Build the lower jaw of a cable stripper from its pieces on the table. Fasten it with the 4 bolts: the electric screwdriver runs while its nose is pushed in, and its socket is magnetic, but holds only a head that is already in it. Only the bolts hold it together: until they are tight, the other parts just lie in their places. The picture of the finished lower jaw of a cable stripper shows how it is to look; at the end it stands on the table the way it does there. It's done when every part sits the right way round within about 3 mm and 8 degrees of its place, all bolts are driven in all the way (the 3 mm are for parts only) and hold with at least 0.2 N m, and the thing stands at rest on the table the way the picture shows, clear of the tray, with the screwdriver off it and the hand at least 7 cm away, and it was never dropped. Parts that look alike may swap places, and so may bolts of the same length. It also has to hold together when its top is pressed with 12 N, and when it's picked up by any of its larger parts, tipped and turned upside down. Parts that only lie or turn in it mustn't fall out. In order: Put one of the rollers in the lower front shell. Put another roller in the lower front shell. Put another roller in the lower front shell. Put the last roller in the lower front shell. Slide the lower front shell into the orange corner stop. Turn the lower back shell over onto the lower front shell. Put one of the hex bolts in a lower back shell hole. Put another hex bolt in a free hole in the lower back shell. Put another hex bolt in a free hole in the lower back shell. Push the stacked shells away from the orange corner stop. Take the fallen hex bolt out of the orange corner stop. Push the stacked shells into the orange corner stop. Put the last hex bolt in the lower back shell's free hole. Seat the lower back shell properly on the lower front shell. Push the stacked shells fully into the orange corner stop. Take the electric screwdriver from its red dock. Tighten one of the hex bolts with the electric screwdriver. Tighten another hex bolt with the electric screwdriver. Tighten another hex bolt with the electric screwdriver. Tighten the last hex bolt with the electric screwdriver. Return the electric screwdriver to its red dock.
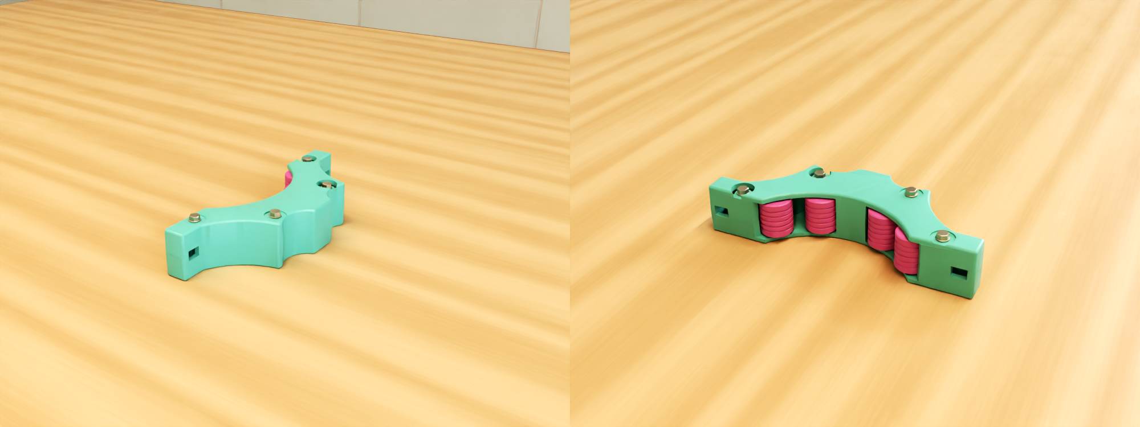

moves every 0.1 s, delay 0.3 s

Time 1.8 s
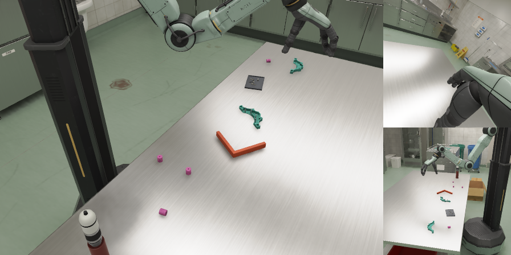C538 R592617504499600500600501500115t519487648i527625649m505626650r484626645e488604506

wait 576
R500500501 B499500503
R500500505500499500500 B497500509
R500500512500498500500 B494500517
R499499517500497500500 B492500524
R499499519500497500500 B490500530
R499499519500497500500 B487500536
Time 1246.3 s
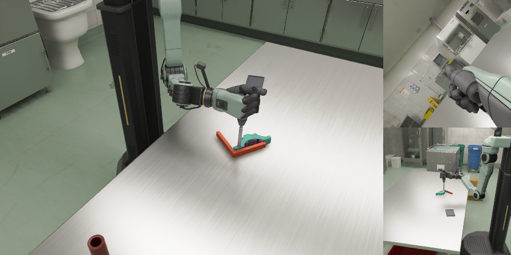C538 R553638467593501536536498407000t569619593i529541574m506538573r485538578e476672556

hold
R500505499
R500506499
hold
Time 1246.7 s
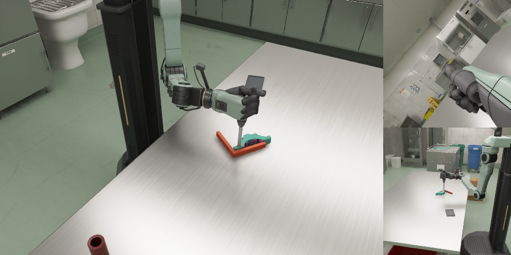C538 R553639468593501536536498407000t569619593i529541574m506538573r485538578e476672556

R499506499
R499506498
R499507498
hold
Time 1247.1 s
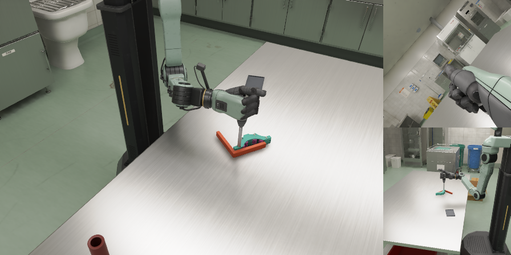C538 R553639468593502536536498407000t569619593i529541574m506538573r485538578e476672556

R500507499t502499501
R500508499t505498501
Rt508497502
R499508498t508497501
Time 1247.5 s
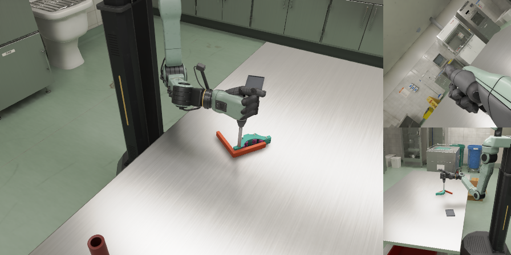C538 R553640468593502536536498407000t570618593i529541574m507538573r485538578e476672556

hold
R500509498t501499500
hold
R499509499
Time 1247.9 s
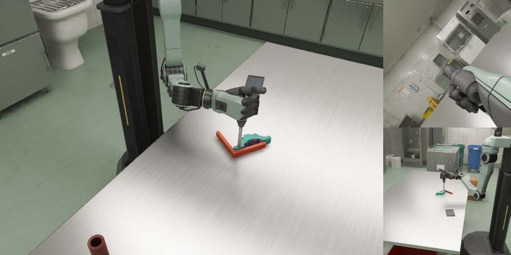C538 R553640468593502536536498407000t579615595i530541574m507538573r485538578e476672556

R499510498
hold
R500510498
hold
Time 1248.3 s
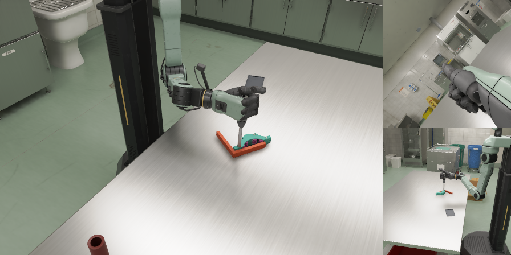C538 R553640468593503535536497407000t579614595i530541574m507538573r485538579e476672556

R500511499
hold
hold
hold
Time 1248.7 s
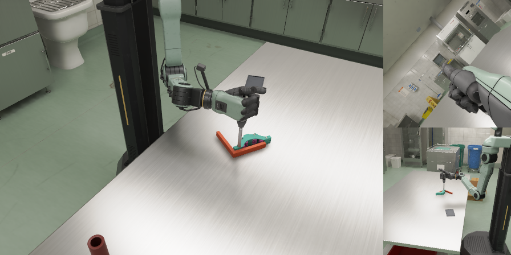C538 R553640468593503535536497407000t579614595i530541574m507538573r485538579e476672556

hold
hold
hold
hold
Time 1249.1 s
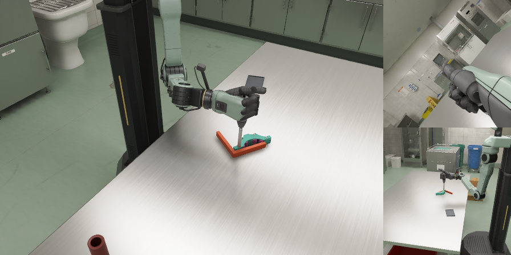C538 R553641468593503535536497407000t579614595i530541574m507538573r485538579e476672556

hold
hold
hold
hold
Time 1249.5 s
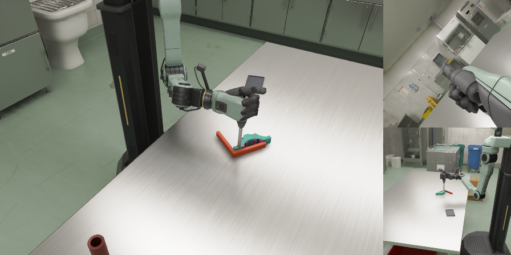C538 R553641468593503535536497407000t579614595i530541574m507538573r485538579e476672556

hold
hold
hold
hold
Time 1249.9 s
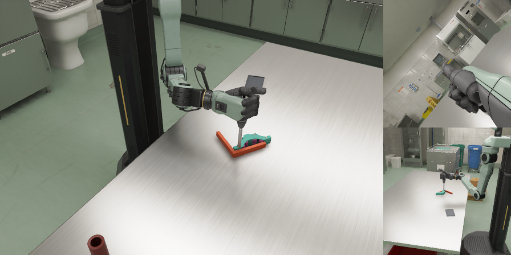C538 R553641468593503535536497407000t579614595i530541574m507538573r485538579e476672556

hold
hold
hold
hold
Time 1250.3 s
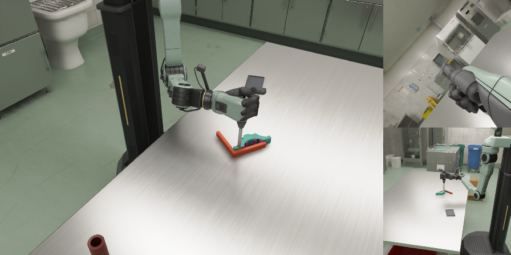C538 R553641468593503536536497407000t579614595i530541574m507538572r485538578e476672556

hold
hold
hold
R500507498
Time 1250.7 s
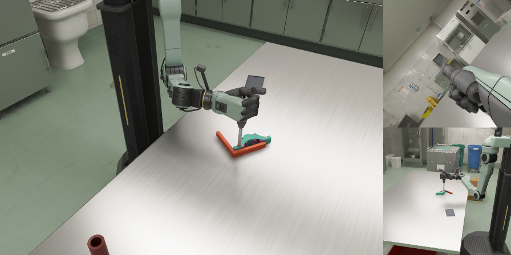C538 R553641468593503536536497407000t579614595i530541574m507538572r485538578e476672556

R500505498
R501502498501500499500
R504500500499500502500
R510501503497500505500t495502500
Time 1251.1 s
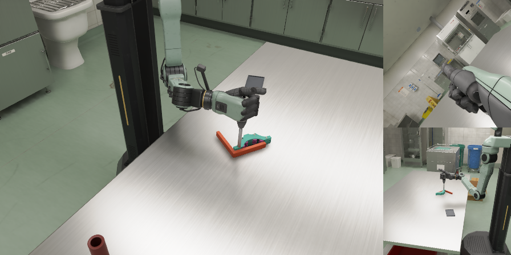C538 R553641467593503536536498407000t579614595i530541574m507538572r485538578e476672556

R515505506496500508500t493504499
R519508508495499511500t492504499
R520510508494499512500
R519512508494500513500t498501500
